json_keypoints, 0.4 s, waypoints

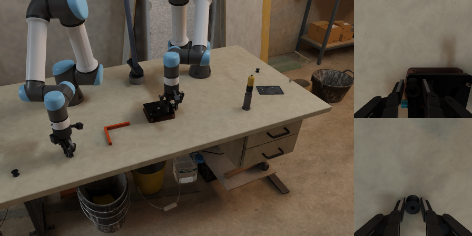R 540 -497 785, 0 0 -100, 90 43 0, 32. L 447 52 825, -1 1 -100, -8 -100 -1, 37. Camera 1672 -469 1715, -74 33 -59, 40 91 1
{"right": {"points": [540.3, -496.4, 904.7, 516.7, -507.9, 784.7, 563.8, -485.2, 784.7]}, "left": {"points": [448.0, 50.5, 945.4, 445.1, 23.2, 825.2, 449.5, 80.3, 825.7]}}

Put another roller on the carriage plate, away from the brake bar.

{"right": {"points": [540.1, -495.4, 907.8, 530.9, -499.9, 787.8, 549.2, -491.1, 787.8]}, "left": {"points": [447.9, 50.8, 948.5, 445.1, 23.2, 828.3, 449.5, 80.3, 828.7]}}
